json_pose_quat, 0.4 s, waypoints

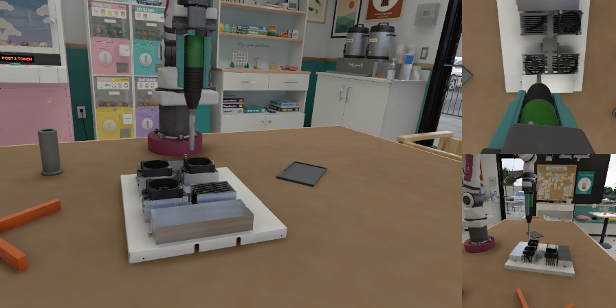R 325 -59 239, 0 0 -100, -20 -98 0, 37. Camera 949 -277 298, -85 43 -30, 43 90 5
{"arm": {"position": [0.325, -0.059, 0.239], "rotation": [0.001, 0.995, -0.101, 0.002], "gripper": 0.037}}

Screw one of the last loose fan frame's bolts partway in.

{"arm": {"position": [0.325, -0.059, 0.236], "rotation": [0.001, 0.995, -0.101, 0.001], "gripper": 0.027}}
